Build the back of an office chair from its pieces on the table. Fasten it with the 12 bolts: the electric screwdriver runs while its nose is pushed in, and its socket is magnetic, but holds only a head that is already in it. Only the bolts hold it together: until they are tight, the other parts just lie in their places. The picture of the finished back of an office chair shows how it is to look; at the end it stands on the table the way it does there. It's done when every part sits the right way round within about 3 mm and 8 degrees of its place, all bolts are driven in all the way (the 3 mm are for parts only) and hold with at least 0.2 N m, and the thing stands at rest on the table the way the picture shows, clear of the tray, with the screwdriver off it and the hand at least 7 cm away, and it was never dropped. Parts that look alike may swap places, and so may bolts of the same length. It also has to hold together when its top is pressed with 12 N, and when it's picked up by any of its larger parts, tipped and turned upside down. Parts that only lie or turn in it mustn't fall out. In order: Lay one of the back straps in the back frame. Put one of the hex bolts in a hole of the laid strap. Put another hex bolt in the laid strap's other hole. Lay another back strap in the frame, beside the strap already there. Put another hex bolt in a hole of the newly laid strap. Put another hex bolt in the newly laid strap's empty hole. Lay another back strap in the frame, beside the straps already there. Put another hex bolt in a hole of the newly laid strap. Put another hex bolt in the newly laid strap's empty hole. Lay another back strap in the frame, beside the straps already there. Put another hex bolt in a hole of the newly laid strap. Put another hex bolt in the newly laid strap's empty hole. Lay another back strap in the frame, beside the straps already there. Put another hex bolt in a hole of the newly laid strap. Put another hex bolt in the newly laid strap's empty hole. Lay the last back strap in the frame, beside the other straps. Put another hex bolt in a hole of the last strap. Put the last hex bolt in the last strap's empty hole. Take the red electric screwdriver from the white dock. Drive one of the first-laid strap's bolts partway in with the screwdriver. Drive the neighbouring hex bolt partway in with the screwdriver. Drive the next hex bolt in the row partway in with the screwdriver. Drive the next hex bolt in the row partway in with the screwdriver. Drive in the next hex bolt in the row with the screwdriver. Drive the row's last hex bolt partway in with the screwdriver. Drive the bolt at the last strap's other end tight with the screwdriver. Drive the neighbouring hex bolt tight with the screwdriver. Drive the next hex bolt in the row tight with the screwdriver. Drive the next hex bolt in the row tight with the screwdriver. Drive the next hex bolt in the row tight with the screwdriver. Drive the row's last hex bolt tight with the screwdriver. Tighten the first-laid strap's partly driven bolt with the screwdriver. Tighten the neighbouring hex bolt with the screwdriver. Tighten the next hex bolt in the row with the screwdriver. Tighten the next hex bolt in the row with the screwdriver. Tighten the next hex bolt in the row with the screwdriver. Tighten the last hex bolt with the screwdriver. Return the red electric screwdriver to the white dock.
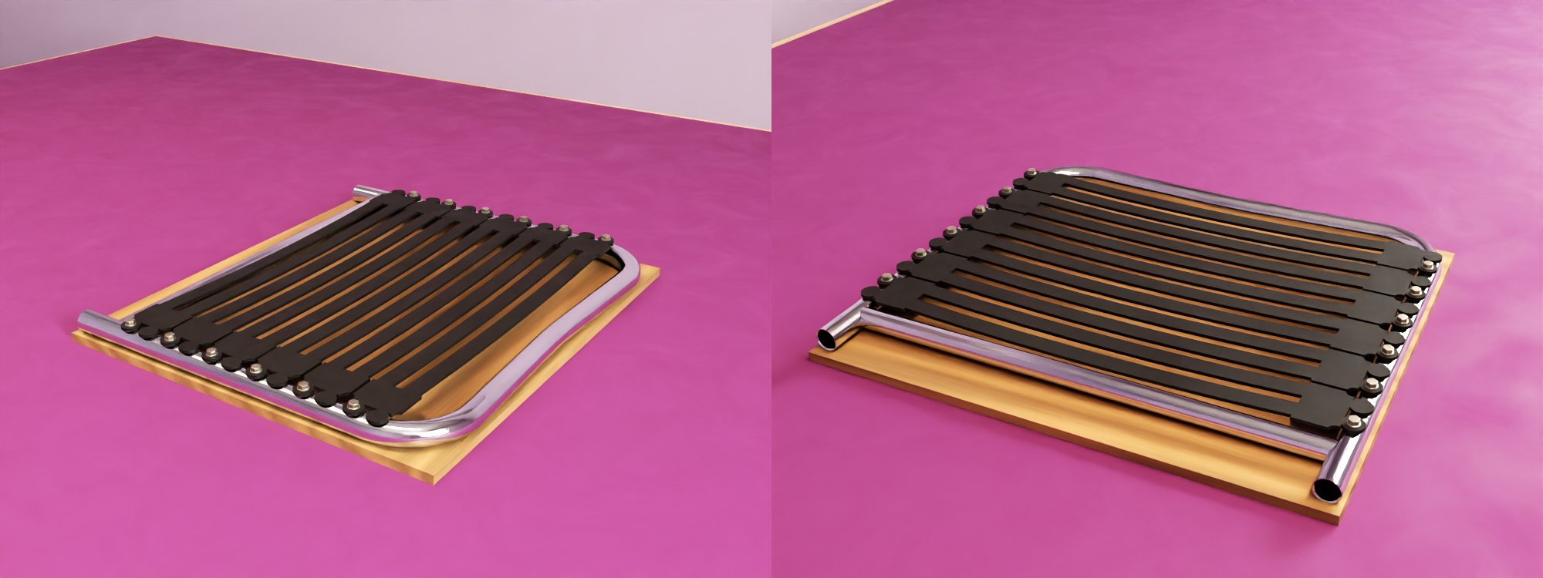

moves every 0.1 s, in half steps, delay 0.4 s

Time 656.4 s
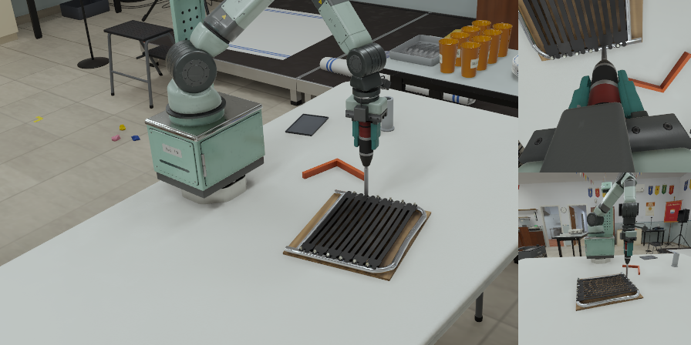C528 R556707665499600500413500550037e514595710

hold
hold
hold
hold
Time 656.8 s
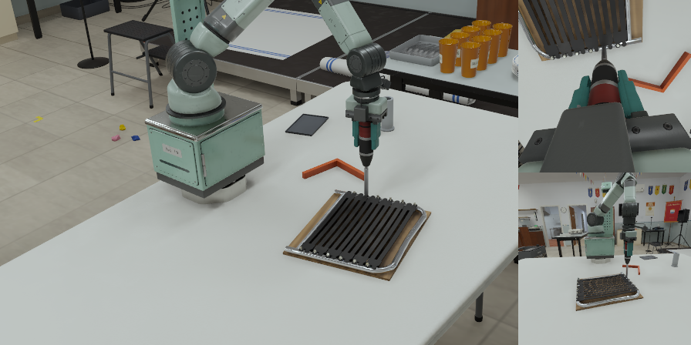C528 R556707665499600500413500550037e514595710

hold
hold
hold
hold
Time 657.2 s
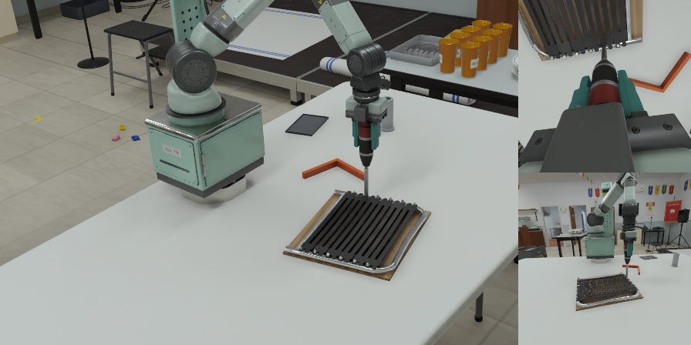C528 R556708665499600500413500550037e514595710

hold
hold
hold
hold
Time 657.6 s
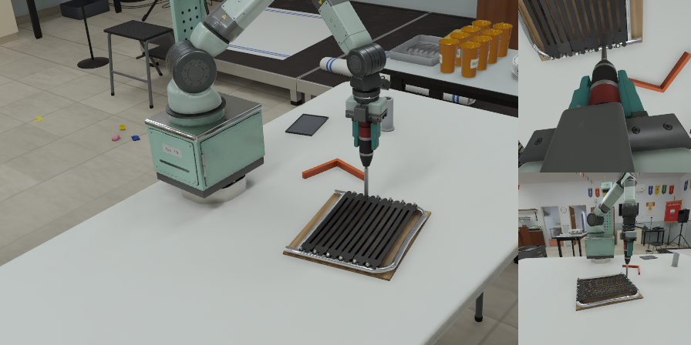C528 R556708665500600500413500550037e514595710

hold
hold
hold
hold
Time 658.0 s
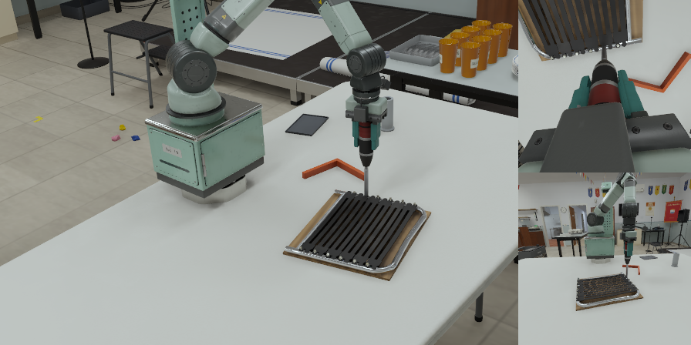C528 R556708665500600500413500550037e514595710

hold
hold
R500498500500496500500
R500490500500490500500
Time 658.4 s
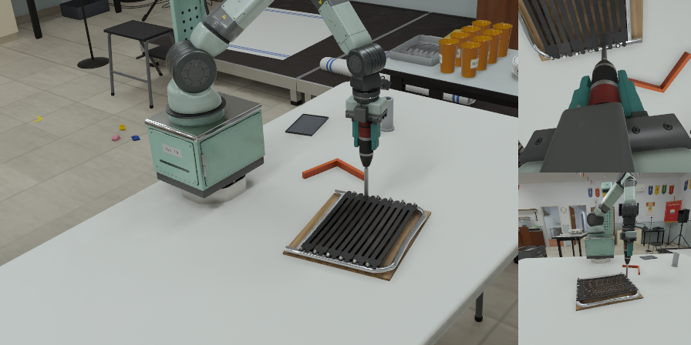C528 R556708665500600500413500550037e514595710

R500488500500488500500
R500488498500492500500
hold
R500498500
